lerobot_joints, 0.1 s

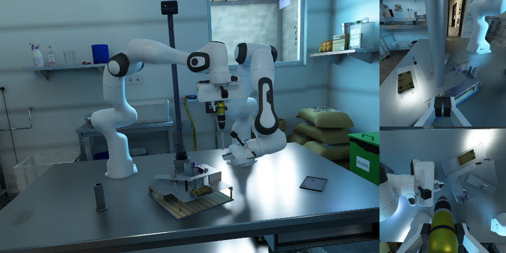R joints 27 16 33 91 -11 74 62, 421 169 395, 4 1 -100, -1 -100 -1, 35. L joints -38 14 37 150 76 72 21, 421 180 165, -8 -97 -23, -100 9 0, 3. Camera 1630 -83 572, -98 9 -20, 10 99 -6
{"right_j1.pos": 27.1, "right_j2.pos": 16.1, "right_j3.pos": 33.3, "right_j4.pos": 91.2, "right_j5.pos": -10.7, "right_j6.pos": 74.2, "right_j7.pos": 62.3, "right_grip.pos": 43, "left_j1.pos": -37.7, "left_j2.pos": 13.6, "left_j3.pos": 36.7, "left_j4.pos": 149.9, "left_j5.pos": 76.2, "left_j6.pos": 72.0, "left_j7.pos": 20.8, "left_grip.pos": 3}

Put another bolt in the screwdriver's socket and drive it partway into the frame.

{"right_j1.pos": 27.1, "right_j2.pos": 16.0, "right_j3.pos": 33.4, "right_j4.pos": 91.3, "right_j5.pos": -10.7, "right_j6.pos": 74.1, "right_j7.pos": 62.4, "right_grip.pos": 31, "left_j1.pos": -37.7, "left_j2.pos": 13.6, "left_j3.pos": 36.7, "left_j4.pos": 149.9, "left_j5.pos": 76.2, "left_j6.pos": 72.0, "left_j7.pos": 20.8, "left_grip.pos": 7}
